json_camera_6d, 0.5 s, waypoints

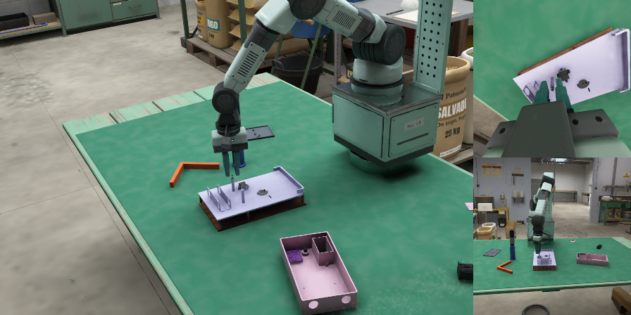R -13 37 1556, 7 89 46, 99 -12 8, 17. Camera 854, -8 -88 -46
{"arm": {"position": [-0.013, 0.037, 1.556], "rotation": [-0.131, -0.447, 0.885, 0.989, -0.122, 0.085], "gripper": 0.017}}

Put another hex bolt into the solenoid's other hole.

{"arm": {"position": [-0.015, 0.038, 1.558], "rotation": [-0.130, -0.436, 0.891, 0.988, -0.131, 0.080], "gripper": 0.017}}
